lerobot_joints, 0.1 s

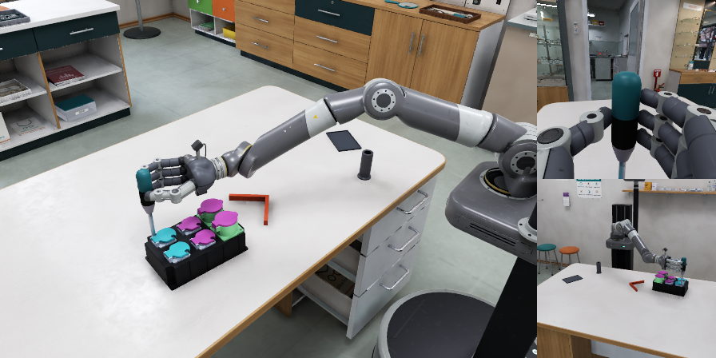R joints -28 69 21 57 105 44 -69, 715 706 234, 31 95 -1, 95 -31 0, 29, tips 0 -29 176, 30 24 178, 0 24 178, -30 24 178. Torso joints 680. Base. Camera -129 1197 915, 55 -61 -57, -74 -67 1
{"j1.pos": -27.7, "j2.pos": 68.6, "j3.pos": 21.4, "j4.pos": 56.8, "j5.pos": 105.3, "j6.pos": 44.3, "j7.pos": -68.6, "grip.pos": 19, "thumb_x.pos": 0.0, "thumb_y.pos": -29.1, "thumb_z.pos": 175.8, "index_x.pos": 30.3, "index_y.pos": 23.7, "index_z.pos": 177.6, "middle_x.pos": 0.0, "middle_y.pos": 23.7, "middle_z.pos": 178.0, "ring_x.pos": -30.3, "ring_y.pos": 23.7, "ring_z.pos": 178.0, "t1.pos": 679.6, "forward.pos": 0.0, "left.pos": 0.0, "turn_left.pos": 0.0}

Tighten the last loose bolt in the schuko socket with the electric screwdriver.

{"j1.pos": -27.8, "j2.pos": 68.9, "j3.pos": 21.4, "j4.pos": 56.6, "j5.pos": 105.3, "j6.pos": 44.5, "j7.pos": -68.8, "grip.pos": 10, "thumb_x.pos": 0.0, "thumb_y.pos": -3.9, "thumb_z.pos": 166.7, "index_x.pos": 30.3, "index_y.pos": 10.0, "index_z.pos": 172.8, "middle_x.pos": 0.0, "middle_y.pos": 9.5, "middle_z.pos": 173.5, "ring_x.pos": -30.3, "ring_y.pos": 8.4, "ring_z.pos": 172.5, "t1.pos": 679.8, "forward.pos": 0.0, "left.pos": 0.0, "turn_left.pos": 0.0}
